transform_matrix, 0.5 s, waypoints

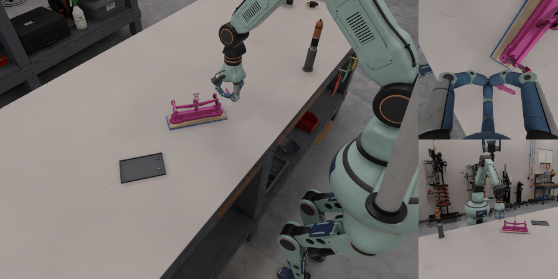R 473 4 94, -5 5 -100, 80 -60 -7, 5, tips 0 -11 131, 10 5 131, -9 5 131. Base. Camera -11 782 836, 41 -55 -73, -80 -60 -1
matrix: 0.598 0.800 -0.050 0.473 0.802 -0.595 0.054 0.004 0.014 -0.072 -0.997 0.094; gripper: 0.005; thumb: 0.000 -0.011 0.131; index: 0.010 0.005 0.131; middle: -0.009 0.005 0.131
base: 0.000 0.000 0.000

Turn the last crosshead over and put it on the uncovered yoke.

matrix: 0.599 0.797 -0.083 0.499 0.801 -0.598 0.042 0.039 -0.017 -0.092 -0.996 0.090; gripper: 0.002; thumb: 0.000 -0.011 0.130; index: 0.007 0.005 0.129; middle: -0.007 0.005 0.130
